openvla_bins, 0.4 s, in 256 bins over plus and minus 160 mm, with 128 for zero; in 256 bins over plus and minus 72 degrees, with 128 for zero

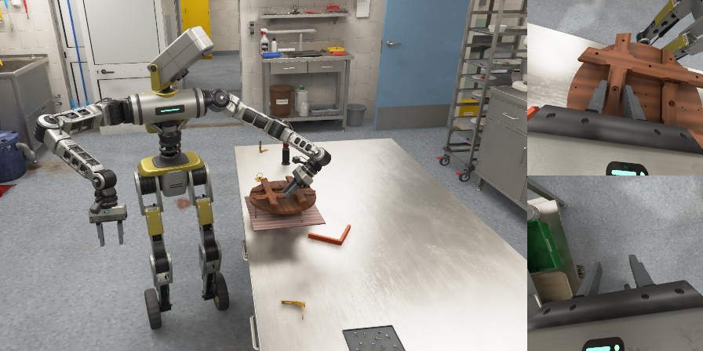R -504 219 1431, 6 98 17, -99 9 -14, 49. L 93 73 1776, -68 71 17, -17 -37 91, 30. Base. Camera 926, -1 -91 -42

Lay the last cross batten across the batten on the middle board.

128 128 128 128 128 128 113 128 129 129 126 128 128 3 128 128 128
